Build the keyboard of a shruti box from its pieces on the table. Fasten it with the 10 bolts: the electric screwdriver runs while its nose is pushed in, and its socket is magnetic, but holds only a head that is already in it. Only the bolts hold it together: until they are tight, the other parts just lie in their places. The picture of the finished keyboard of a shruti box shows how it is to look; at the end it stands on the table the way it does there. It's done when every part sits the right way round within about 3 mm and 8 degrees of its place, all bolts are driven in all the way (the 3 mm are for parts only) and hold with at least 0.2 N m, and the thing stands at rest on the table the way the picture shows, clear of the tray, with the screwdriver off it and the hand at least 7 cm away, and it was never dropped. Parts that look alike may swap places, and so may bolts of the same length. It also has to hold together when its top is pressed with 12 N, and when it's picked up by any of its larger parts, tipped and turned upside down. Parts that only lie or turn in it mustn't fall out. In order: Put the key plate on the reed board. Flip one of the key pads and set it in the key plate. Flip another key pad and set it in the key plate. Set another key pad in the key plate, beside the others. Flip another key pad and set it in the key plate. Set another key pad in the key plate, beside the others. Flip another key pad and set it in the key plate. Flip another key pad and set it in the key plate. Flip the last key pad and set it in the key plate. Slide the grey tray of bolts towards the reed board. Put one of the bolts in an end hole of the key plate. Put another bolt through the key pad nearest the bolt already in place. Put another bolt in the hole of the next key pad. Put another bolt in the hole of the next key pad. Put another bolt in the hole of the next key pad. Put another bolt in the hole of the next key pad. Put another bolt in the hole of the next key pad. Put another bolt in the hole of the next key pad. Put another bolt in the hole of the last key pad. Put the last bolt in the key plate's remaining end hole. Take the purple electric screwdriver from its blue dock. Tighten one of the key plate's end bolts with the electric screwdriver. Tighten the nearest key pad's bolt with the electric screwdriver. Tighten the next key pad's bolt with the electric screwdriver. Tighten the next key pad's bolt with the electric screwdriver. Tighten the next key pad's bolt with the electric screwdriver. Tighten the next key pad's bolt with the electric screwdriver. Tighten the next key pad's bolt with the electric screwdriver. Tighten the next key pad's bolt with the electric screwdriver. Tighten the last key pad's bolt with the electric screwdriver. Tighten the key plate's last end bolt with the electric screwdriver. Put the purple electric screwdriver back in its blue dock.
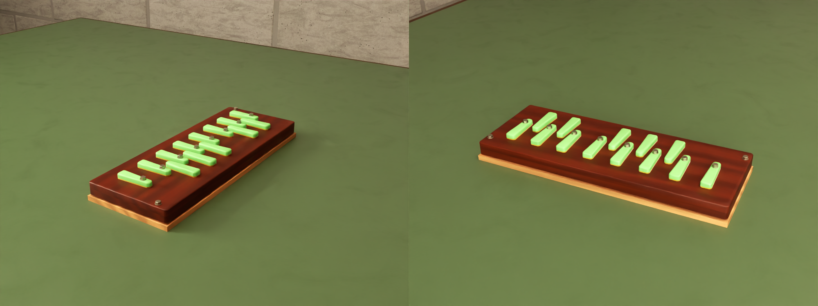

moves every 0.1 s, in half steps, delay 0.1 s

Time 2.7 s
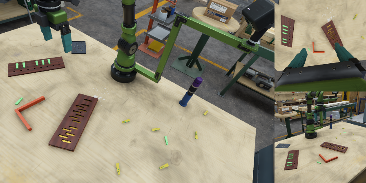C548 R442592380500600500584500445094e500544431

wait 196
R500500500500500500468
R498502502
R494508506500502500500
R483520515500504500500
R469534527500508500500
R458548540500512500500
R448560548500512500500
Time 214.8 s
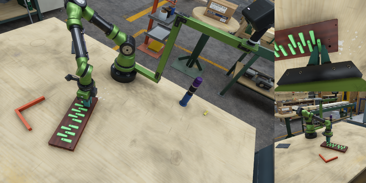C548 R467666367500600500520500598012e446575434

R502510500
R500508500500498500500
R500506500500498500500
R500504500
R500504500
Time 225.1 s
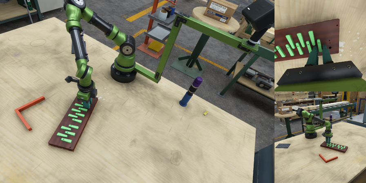C548 R467668367501600500519500598019e445577434

R541478478500492496500
R559476469500488496500
R576478462500486496500
R586482460500486496500e511504439
R592486464500486494500
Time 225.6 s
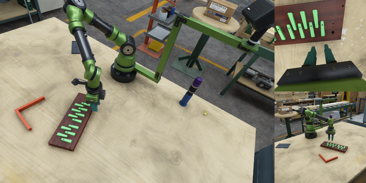C548 R480663361504600500510500599030e448575426

R595488468498486494500
R595488470498486496500
R595490470500486496500e529510433
R595494470500488494500
R597496470500488494500
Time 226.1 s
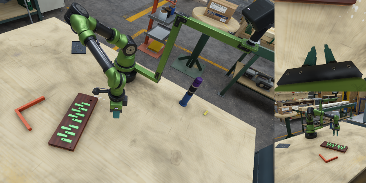C548 R506659351508600500497500600030e454577407

R597496470500488496500
R597494474500488496500e549516434
R599494475500490496500
R601496477500490496500
R599500479500490496500
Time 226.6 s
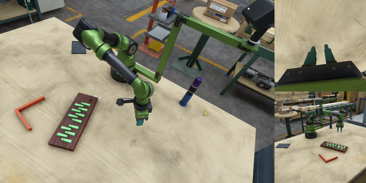C548 R536658343511599502485499599030e471580385

R599500479500488494500e564522447
R599500483500488496500
R598500489500490496500
R598500495500490496500e568520465
R598500501500490496500
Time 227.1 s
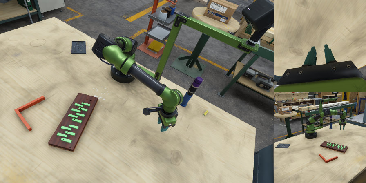C548 R561658339514599504475499597030e487584374

R599500511500490496500
R597498518500488494500
R597498526502486494500
R598500534502486496500e572520491
R596502540500486496500
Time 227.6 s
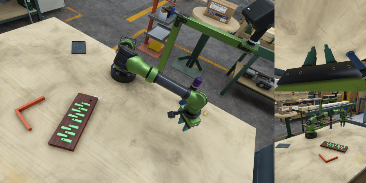C548 R588658343517598507464499593030e508589369

R594502542502486494500
R592500544502486494500
R590500548502484494500e570520507
R586500552502482494500
R583500556504480494500
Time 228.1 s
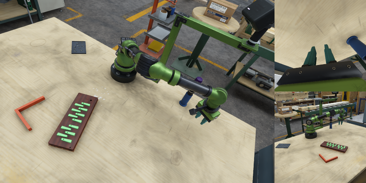C548 R617658356520597512450500587030e532595370

R579502562504478494500
R571508563504480494500e557524517
R553520560504482494500
R534528548504484494500
R517528531502490496500
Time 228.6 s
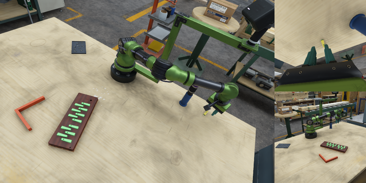C548 R635661373522595520434499575030e546601374

R505522516500494498500
R500514506
R500506500
hold
hold
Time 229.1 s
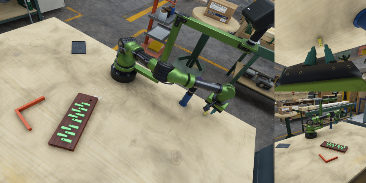C548 R637666376522595521431500573030e547603374

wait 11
R500500500500500500496
hold
R498502500
R498510500
R496518498
R494526498
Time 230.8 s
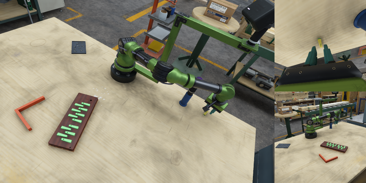C548 R636667376523595521431500573026e546603373

R494530496500498500500
R494528496
R496520498500500500503
R500510498
R500504500
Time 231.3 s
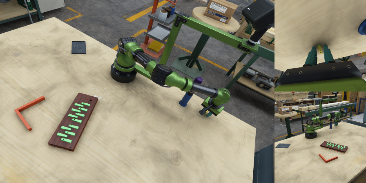C548 R635673375522595521431500572027e546606372

R500504500500500500496
hold
hold
hold
R500504500500500500496
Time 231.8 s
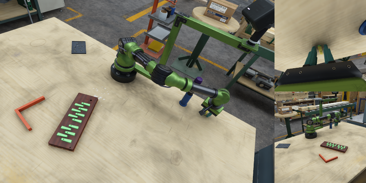C548 R635673375522595521431500572025e546606372

hold
R500504500500500500496
hold
R500504500500500500496
hold
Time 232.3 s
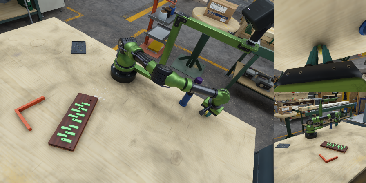C548 R635673375522595521431500572015e546606372

R500504500500500500496
hold
R500504500500500500497
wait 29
R500500500
R500496500
R498474492498502502500e500490502
R495450482494504506500
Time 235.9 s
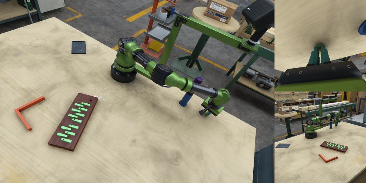C548 R635671374522595521431500573012e546605373

R487430471489506513500
R476420463485510517500
R458430454483512521500
R439450447481514525500e495454516
R423472441477516529500
